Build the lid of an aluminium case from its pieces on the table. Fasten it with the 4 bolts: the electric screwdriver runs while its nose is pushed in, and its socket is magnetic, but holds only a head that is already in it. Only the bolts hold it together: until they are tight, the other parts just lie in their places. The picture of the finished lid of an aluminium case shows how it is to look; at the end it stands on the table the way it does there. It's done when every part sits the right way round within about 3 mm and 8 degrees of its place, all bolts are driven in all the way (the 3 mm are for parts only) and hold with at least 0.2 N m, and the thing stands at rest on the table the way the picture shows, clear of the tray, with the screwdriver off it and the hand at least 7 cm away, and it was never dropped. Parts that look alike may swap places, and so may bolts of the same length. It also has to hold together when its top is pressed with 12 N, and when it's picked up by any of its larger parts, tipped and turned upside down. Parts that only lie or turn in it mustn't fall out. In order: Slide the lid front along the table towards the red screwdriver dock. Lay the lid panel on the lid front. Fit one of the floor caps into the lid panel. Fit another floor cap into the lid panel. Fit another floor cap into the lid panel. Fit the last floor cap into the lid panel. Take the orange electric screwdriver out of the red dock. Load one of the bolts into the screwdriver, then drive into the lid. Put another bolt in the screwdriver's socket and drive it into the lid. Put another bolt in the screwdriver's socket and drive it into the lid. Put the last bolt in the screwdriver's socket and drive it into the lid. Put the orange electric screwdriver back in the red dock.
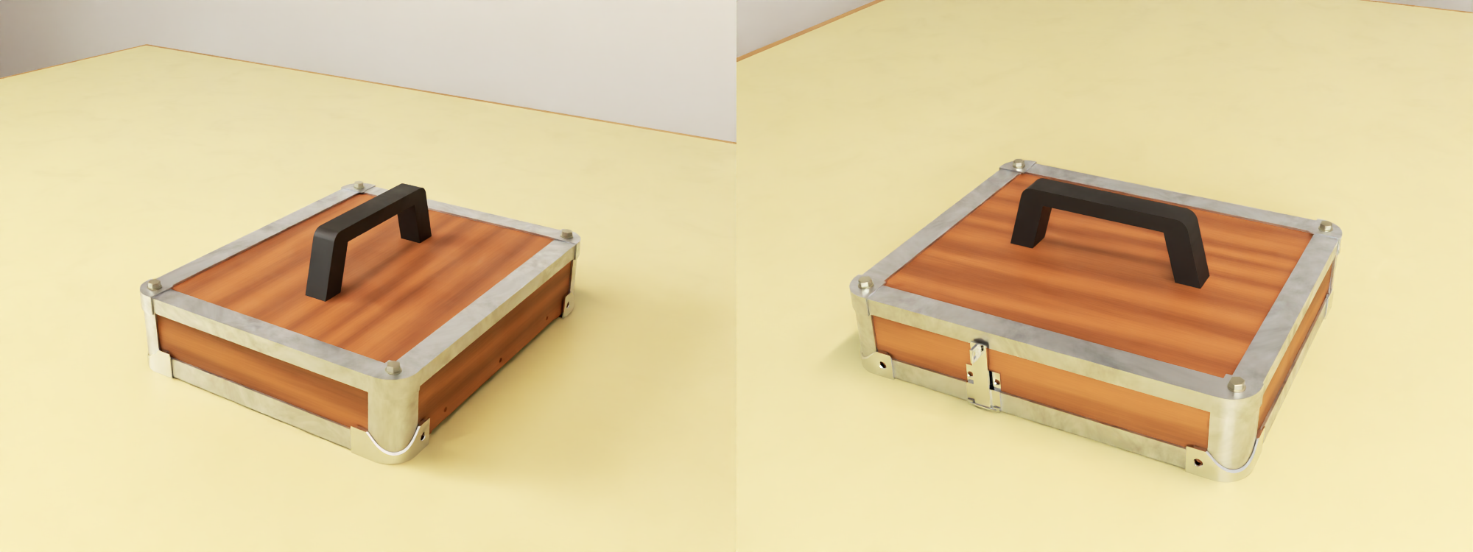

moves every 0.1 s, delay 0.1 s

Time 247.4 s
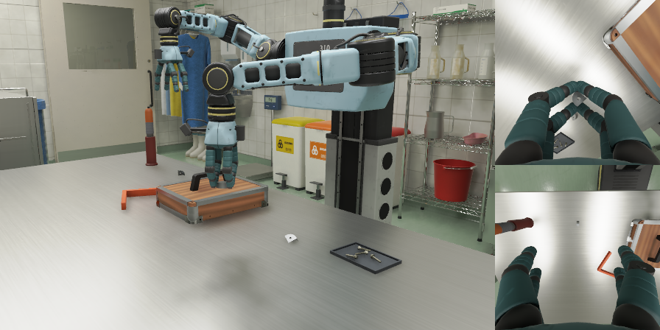C512 R433511627500600499562500422112t519434631i519566631m481566631r481434631e483461684 L480556487499600500518500598000t519504631i519494631m481494631r481505631e556493480

B498452502
B498460502
B498472501
B499487500
hold
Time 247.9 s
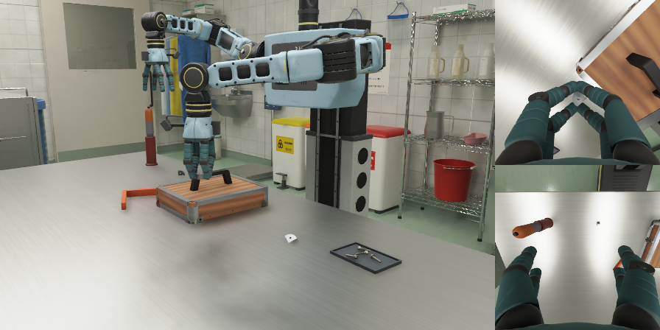C512 R422511642500600499563499422112t519434631i519566631m481566631r481434631e472461698 L469556502499600499518501598000t519504631i519494631m481494631r481505631e547493494

hold
hold
hold
hold
hold
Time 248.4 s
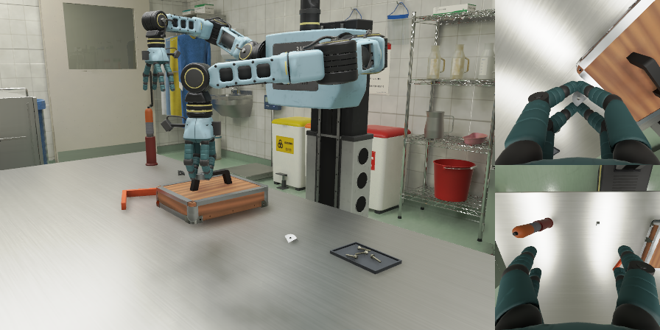C512 R422511641500600499563499422112t519434631i519566631m481566631r481434631e472461698 L470556501499600500518500598000t519504631i519494631m481494631r481505631e547493494

hold
hold
hold
hold
hold
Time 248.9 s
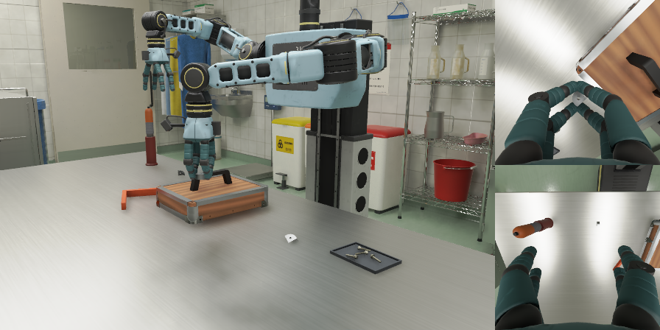C512 R422511641500600499563499422112t519434631i519566631m481566631r481434631e472461698 L470556501499600500518500598000t519504631i519494631m481494631r481505631e547493494

hold
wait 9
L500503500
L497509501
L493516503
L489521503
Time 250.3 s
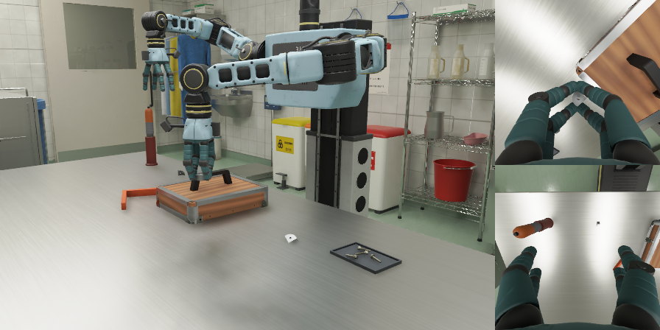C512 R422511641500600499563499422112t519434631i519566631m481566631r481434631e472461698 L469557501499600500518500598000t519504631i519494631m481494631r481505631e546493495

L488521503
L490519502
L494515501500500500500
L498512500
L500511500
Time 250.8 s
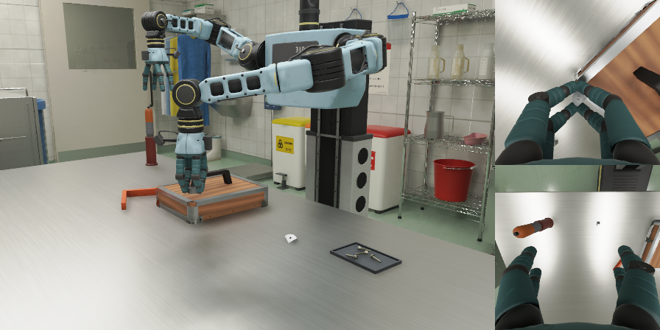C512 R422511641500600499563499422112t519434631i519566631m481566631r481434631e472461698 L464566502500600500518500598000t519504631i519494631m481494631r481505631e540498499

L500509500
L500508500
L501506499
hold
hold
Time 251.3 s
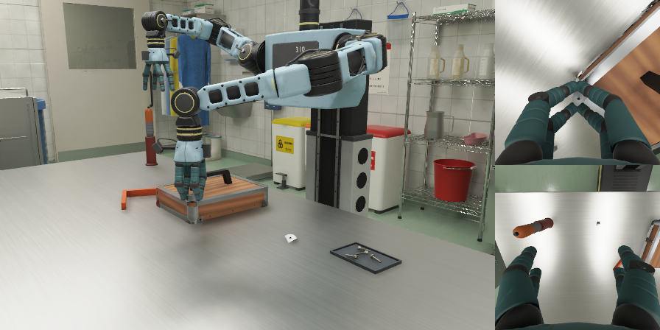C512 R422511641500600499563499422112t519434631i519566631m481566631r481434631e472461698 L464570502500600500518500598000t519504631i519494631m481494631r481505631e540499500

L502500500
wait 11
L501500500
L500500500
hold
hold
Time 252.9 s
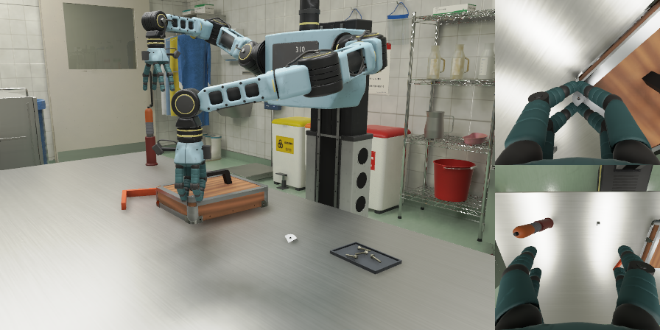C512 R422511641500600499563499422112t519434631i519566631m481566631r481434631e472461698 L464571502500600500518500598000t519504631i519494631m481494631r481505631e540500500

hold
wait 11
Li500501500
Lm500501500r500499500
Lt500501500i500499500m500499500r500501500
Lt500503500i500497500m500497500r500503500
